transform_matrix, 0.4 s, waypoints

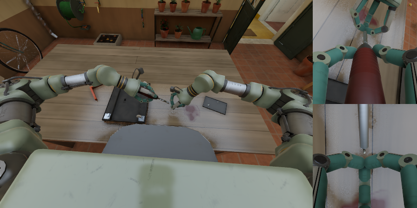R 425 -67 837, -2 51 -86, 87 -42 -27, 0, tips 0 -9 132, 7 4 132, -7 3 132. L 424 48 925, 2 -83 -56, -54 -48 69, 25, tips 0 22 145, 15 -13 144, -18 -8 144. Base. Camera 95 5 1369, 53 4 -85, 7 -100 0
right matrix: 0.500 0.866 -0.022 0.425 0.751 -0.421 0.508 -0.067 0.430 -0.271 -0.861 0.837; gripper: 0.000; thumb: 0.000 -0.009 0.132; index: 0.007 0.004 0.132; middle: -0.007 0.003 0.132
left matrix: 0.843 -0.537 0.018 0.424 -0.290 -0.482 -0.827 0.048 0.453 0.692 -0.562 0.925; gripper: 0.025; thumb: 0.000 0.022 0.145; index: 0.015 -0.013 0.144; middle: -0.018 -0.008 0.144
base: 0.000 0.000 0.000

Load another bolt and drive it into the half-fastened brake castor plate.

right matrix: 0.500 0.866 -0.022 0.425 0.751 -0.421 0.508 -0.067 0.431 -0.271 -0.861 0.837; thumb: 0.000 -0.004 0.129; index: 0.001 0.000 0.127; middle: 0.000 -0.001 0.127
left matrix: 0.843 -0.538 0.018 0.424 -0.290 -0.483 -0.826 0.046 0.453 0.691 -0.563 0.924; gripper: 0.010; thumb: 0.000 0.002 0.135; index: -0.009 0.005 0.125; middle: 0.009 0.005 0.125
